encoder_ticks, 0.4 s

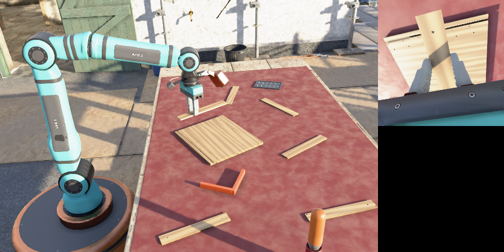R joints -3 -3 107 0 76 -27, 619 29 165, 1 -1 -100, -50 87 -1, 33. Base. Camera 653 -1273 832, -4 87 -49, 100 0 -8
2014,2011,3264,2048,2912,1743,33,0,0,2048

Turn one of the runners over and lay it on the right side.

1943,2034,3309,2046,2847,1821,23,0,0,2048
